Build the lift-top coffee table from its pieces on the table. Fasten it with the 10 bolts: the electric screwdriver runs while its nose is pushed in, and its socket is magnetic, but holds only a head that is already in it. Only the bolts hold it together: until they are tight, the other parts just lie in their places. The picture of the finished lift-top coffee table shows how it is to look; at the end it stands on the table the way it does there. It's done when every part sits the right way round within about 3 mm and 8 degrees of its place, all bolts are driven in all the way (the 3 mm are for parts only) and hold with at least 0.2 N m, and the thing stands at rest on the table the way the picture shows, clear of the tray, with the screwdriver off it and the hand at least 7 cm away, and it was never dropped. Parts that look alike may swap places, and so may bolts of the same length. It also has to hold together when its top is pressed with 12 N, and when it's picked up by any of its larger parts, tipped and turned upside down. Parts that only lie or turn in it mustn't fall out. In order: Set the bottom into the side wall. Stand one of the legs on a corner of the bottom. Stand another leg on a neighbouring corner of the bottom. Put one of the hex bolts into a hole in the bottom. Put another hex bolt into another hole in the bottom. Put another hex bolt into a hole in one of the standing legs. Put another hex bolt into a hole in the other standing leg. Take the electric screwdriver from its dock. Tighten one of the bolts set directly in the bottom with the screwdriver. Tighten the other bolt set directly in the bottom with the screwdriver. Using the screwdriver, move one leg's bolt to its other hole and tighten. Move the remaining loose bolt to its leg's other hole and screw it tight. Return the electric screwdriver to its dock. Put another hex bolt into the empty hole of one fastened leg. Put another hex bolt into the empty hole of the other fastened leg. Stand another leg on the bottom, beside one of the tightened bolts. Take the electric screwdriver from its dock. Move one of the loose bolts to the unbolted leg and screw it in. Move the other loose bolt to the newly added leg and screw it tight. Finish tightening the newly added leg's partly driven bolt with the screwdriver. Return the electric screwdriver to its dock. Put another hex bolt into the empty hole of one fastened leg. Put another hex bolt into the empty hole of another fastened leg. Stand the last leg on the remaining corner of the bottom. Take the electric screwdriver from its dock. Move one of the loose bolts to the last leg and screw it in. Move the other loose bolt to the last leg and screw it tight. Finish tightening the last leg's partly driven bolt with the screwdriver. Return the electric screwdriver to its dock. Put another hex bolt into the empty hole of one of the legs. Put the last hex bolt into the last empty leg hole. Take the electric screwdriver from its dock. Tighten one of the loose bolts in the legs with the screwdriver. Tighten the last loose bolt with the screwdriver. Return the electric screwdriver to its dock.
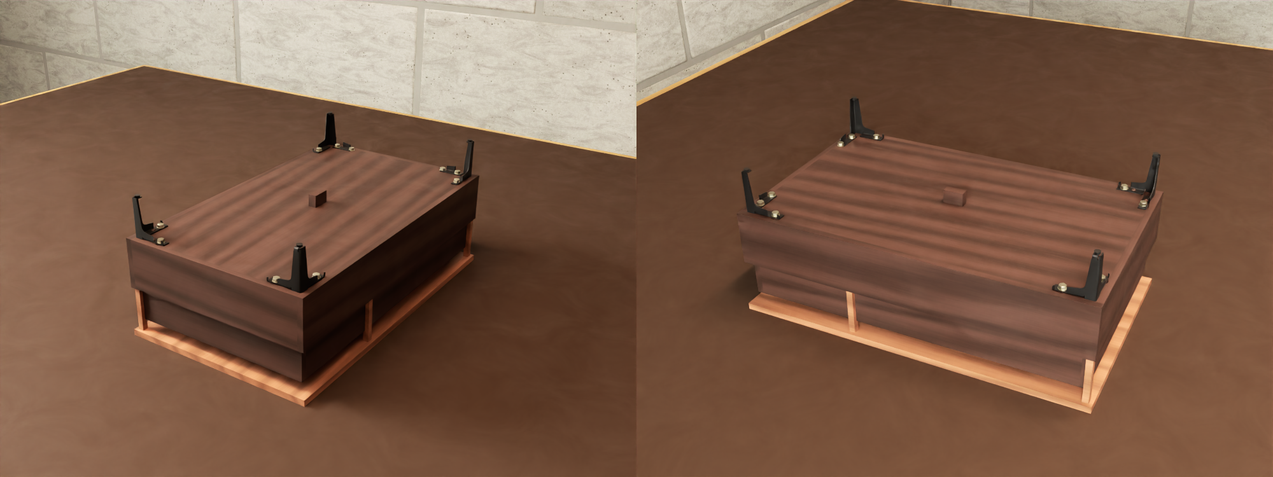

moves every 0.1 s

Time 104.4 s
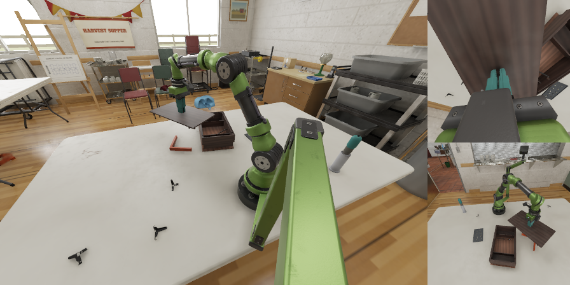C537 R462584428497600498556503583007e518522373

R528513513500525499500
R528515513500525499500
R529518512500525499500
R530522510500525499500
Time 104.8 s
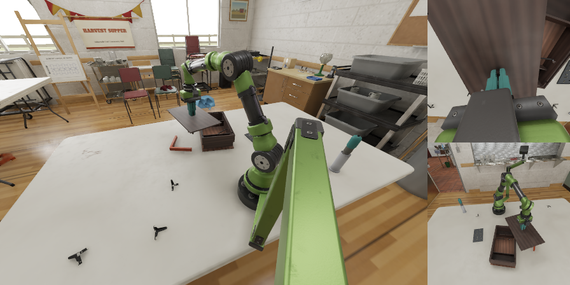C537 R476592434498600499585502552007e521520373

R529524507501524499500
R527524506501522499500
R524521505500519499500
R519517504500516499500
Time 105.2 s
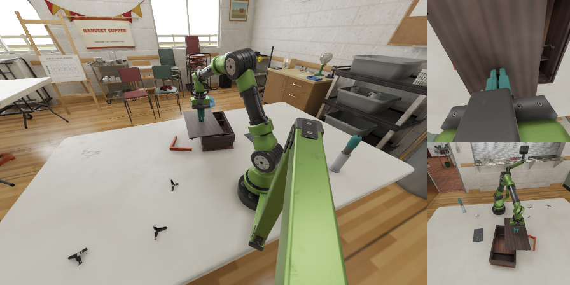C537 R487602437499600500597501523007e524519372

R512512503500510499500
R505505502500504499500
hold
R500499500500500500500
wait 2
